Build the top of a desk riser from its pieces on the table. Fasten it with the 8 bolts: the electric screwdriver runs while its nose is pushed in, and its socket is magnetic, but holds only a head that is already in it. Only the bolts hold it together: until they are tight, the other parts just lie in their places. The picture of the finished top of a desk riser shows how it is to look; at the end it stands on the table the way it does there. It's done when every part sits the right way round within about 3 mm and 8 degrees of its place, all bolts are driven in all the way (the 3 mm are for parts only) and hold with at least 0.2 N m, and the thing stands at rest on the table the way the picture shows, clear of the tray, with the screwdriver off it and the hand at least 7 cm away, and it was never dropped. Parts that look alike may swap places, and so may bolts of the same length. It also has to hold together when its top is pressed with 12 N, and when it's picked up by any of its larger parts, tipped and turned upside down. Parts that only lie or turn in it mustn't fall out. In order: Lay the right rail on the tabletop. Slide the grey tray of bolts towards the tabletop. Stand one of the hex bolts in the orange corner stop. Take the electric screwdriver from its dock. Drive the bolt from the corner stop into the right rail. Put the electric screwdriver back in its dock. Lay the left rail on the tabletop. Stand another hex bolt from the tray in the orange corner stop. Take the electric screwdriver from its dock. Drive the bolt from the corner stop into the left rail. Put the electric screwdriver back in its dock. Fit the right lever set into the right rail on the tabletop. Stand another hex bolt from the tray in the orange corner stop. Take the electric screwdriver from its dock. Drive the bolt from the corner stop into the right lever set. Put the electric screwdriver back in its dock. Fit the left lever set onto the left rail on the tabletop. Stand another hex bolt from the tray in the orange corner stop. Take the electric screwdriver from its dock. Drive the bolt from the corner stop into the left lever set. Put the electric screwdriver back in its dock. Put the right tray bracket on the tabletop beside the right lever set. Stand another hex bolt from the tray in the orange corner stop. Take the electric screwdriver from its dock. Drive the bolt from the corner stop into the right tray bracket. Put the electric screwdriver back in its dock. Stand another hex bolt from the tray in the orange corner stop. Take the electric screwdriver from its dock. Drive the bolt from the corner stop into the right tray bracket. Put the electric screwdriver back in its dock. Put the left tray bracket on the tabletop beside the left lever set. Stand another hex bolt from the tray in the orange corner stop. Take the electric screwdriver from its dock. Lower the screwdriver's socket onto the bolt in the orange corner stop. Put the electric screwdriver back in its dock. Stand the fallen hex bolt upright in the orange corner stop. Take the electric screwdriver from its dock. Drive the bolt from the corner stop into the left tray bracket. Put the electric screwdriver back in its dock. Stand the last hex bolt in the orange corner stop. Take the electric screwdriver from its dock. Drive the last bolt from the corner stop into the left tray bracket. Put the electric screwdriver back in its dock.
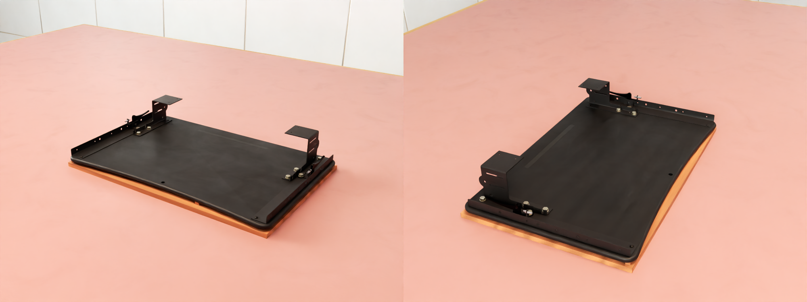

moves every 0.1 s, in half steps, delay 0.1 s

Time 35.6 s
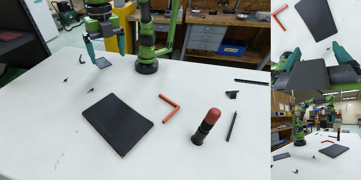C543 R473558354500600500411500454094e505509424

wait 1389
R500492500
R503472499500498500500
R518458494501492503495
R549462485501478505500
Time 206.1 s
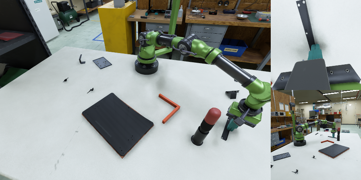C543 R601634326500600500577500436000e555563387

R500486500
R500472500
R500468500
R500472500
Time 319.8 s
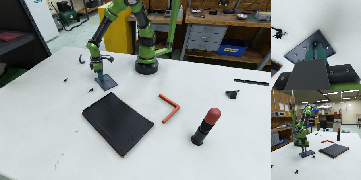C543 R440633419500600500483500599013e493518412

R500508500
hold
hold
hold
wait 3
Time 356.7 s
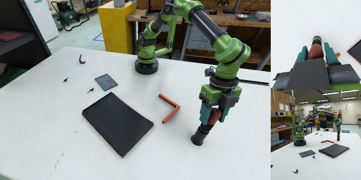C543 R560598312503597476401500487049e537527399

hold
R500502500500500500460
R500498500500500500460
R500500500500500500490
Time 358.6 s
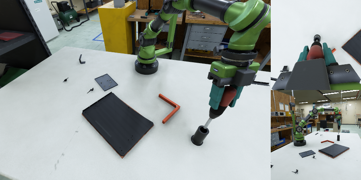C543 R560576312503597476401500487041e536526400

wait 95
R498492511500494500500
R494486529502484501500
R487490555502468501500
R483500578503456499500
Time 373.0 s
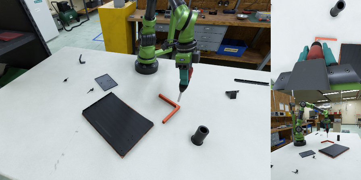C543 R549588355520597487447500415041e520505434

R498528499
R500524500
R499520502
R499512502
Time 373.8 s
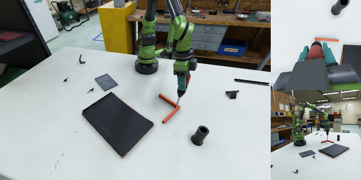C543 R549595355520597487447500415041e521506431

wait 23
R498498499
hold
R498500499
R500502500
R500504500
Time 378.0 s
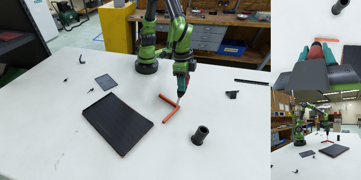C543 R548596355521597488447501416041e521506430

R502502501500518500500
R501502498500526500500
R501502498501530498500
R500502500501530498500
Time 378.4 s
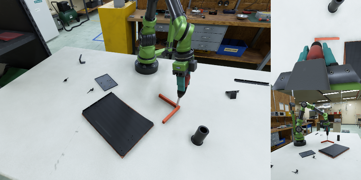C543 R549596355518597485435500424041e521506431

R500502500500530500500
R500502500500530500500
R500502500501530498500
R500502500501530498500
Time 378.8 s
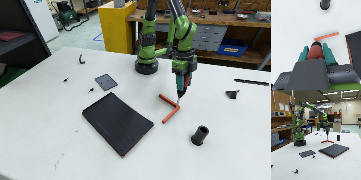C543 R548596355514597481419500441041e522506433

R500502500500532500500
R500502500501532498500
R500502500501530498500
R500502500501524498500
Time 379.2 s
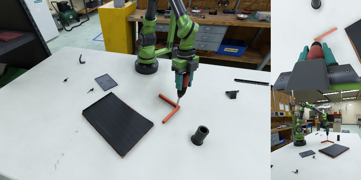C543 R548596355509597478408500462041e522505434

R500502500500514500500
hold
hold
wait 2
R500502500501498498500
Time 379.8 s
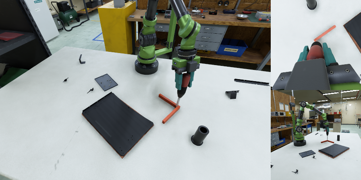C543 R548596355507597477405500470041e523505434

R502502501501486498500
R502502501500474500500
R502502501500470500500
R502502501501470498500
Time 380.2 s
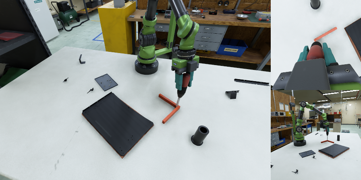C543 R548596355510597478409500458041e522505434

R503502499500468500500
R503502499500468500500
R502502501501468498500
R502502501501468498500
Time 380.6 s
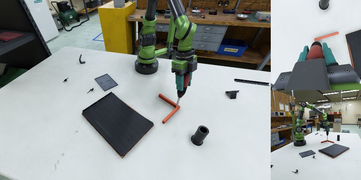C543 R548596355515597481421500439041e522505433

R503500499500468500500
R502500501500470500500
R502500501500470500500
R502500501501472498500
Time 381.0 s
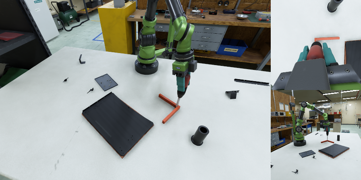C543 R549597355519597485438500422041e521506431

R502500501501482498500
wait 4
R500498500
R500496500
R500492500
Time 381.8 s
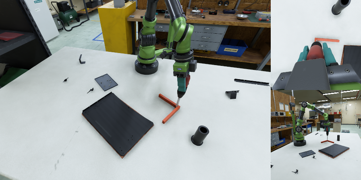C543 R549597355520597488446500416041e521506430

R500482500
R500472500
R502468501
R501466498
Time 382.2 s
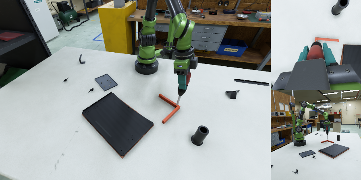C543 R549593355521597488446501416041e521506431

R499470497
R498476499
R500486500
hold
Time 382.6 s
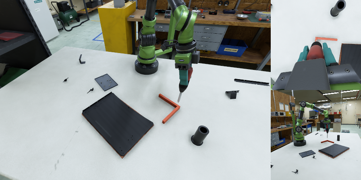C543 R549587355521597488446501416041e520505433

hold
hold
hold
hold
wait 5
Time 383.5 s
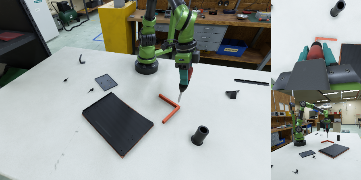C543 R549587355521597488446501416041e520505433

hold
hold
hold
hold
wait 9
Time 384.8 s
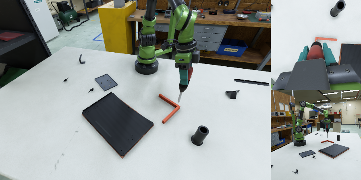C543 R549587355521597488446501416041e520505433

hold
hold
hold
hold
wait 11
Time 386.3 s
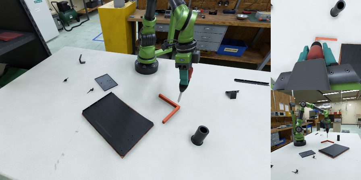C543 R549587355521597488446501416041e520505433

hold
hold
hold
hold
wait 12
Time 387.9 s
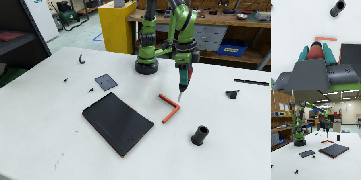C543 R549587355521597488446501416041e520505433

hold
hold
hold
hold
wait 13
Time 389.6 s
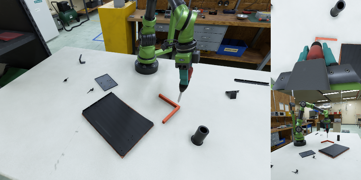C543 R549587355521597488446501416041e520505433

hold
hold
hold
hold
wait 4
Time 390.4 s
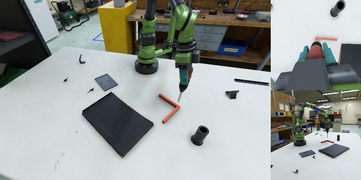C543 R549587355521597488446501416041e520505433

hold
hold
hold
hold
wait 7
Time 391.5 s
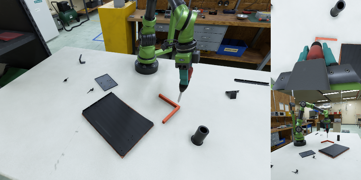C543 R549587355521597488446501416041e520505433

hold
hold
hold
hold
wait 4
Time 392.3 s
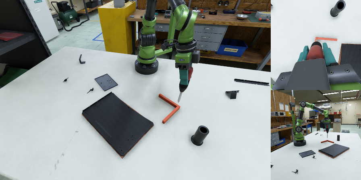C543 R549587355521597488446501416041e520505433

hold
hold
hold
hold
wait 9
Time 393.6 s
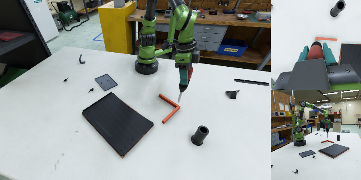C543 R549587355521597488446501416041e520505433

hold
hold
hold
hold
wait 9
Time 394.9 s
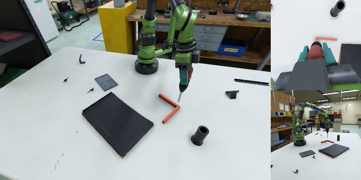C543 R549587355521597488446501416041e520505433

hold
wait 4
R491494499500502500500
R475482499500508500500
R451476496500516500500
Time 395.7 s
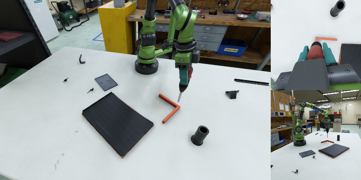C543 R548587355521597488446501416041e520505433

R423478493499524502500
R405480491500530500500
R399484493500534500500
R397484492500534500500
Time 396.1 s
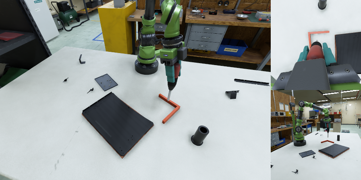C543 R533582353518597484432501426041e517504437

R398484494500534500500
R398486494499534502500
R396492493499532502500
R395496492500532500500
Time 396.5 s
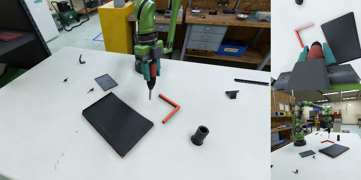C543 R510579352513597480415500447041e515504438

R395496492500534500500
R396500493502534501500
R398502494500534500500
R398504494499534502500
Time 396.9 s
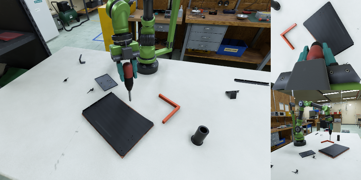C543 R487579350508597478405501470041e512505433

R398506494499532502500
R398508494500532500500
R397510496500532500500
R396512498499532502500
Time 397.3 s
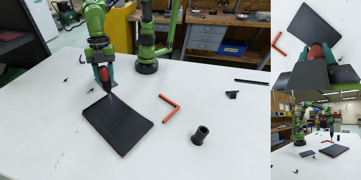C543 R464581349502597477400501495041e507508424

R397516500499532502500
R404516500499530502500
R418514500500528500500
R439516500500522500500
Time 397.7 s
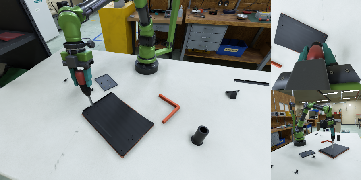C543 R442585349496597477402500519041e499514415

R462518500499512502500
R481514500499506502500
R493506500
hold
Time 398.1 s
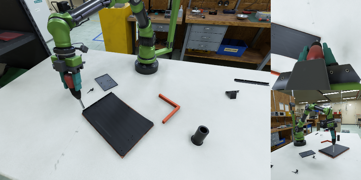C543 R432588349493597477405500530041e495518411

hold
hold
hold
hold
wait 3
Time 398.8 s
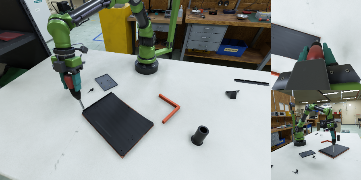C543 R432589349493597477405500530041e495518411

hold
hold
hold
hold
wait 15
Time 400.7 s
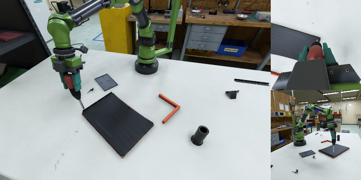C543 R432589349493597477405500530041e495518411

hold
hold
hold
hold
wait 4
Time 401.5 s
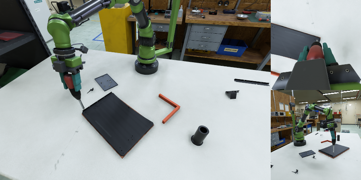C543 R432589349493597477405500530041e495518411

hold
hold
hold
hold
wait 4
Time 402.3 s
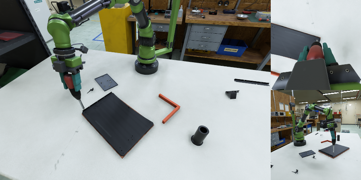C543 R432589349493597477405500530041e495518411

hold
hold
hold
hold
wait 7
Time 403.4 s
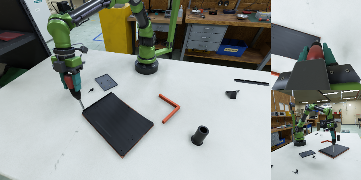C543 R432589349493597477405500530041e495518411

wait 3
R500500500
R500512500
R500524500
R500524500
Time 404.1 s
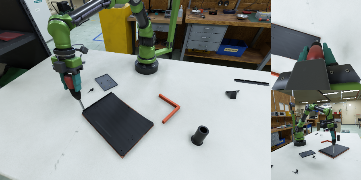C543 R432590348493597477405500530041e494518411

R502518501
R502510501
hold
hold
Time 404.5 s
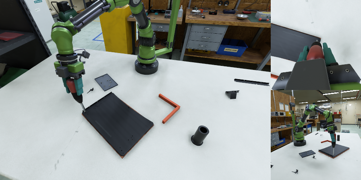C543 R432595349493597477405500530041e494519410

hold
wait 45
R500500500
R500504500
R500506500
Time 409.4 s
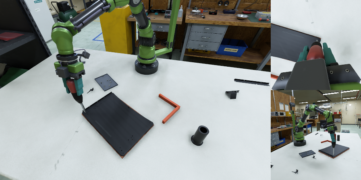C543 R432595349493597477405500530041e494519410

R500504500
R500504500
R500504500
R500502500
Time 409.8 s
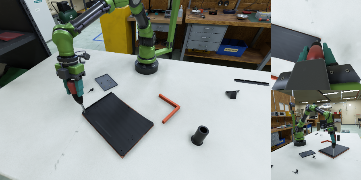C543 R432597348493597477405500530041e494519410

hold
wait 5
R503498499
R502498501
R501498503
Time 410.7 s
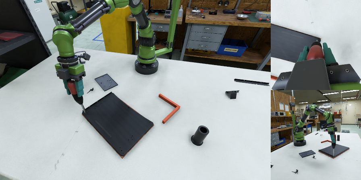C543 R432597348493597477405500530041e494519409

R499498502
R497498501
R498498499
R499498497
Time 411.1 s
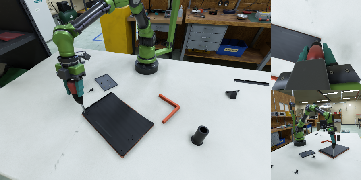C543 R432597349493597477405500530041e494519410

R502498497
R503498499
hold
R499498502500500500500
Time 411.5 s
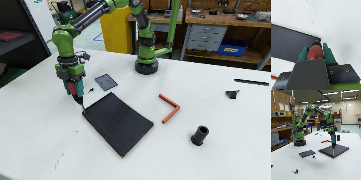C543 R432597348493597478405500530041e494519409

hold
hold
hold
hold
Re489498510
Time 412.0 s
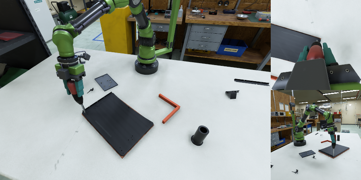C543 R432597348493597477405500530041e494519409

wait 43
R500500500
hold
R502502501
R502506501
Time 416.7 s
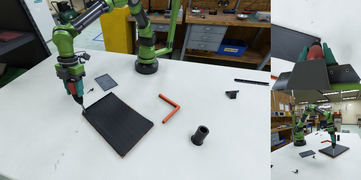C543 R432597348493597478405500530041e493519411

hold
R502508501
hold
R502508501
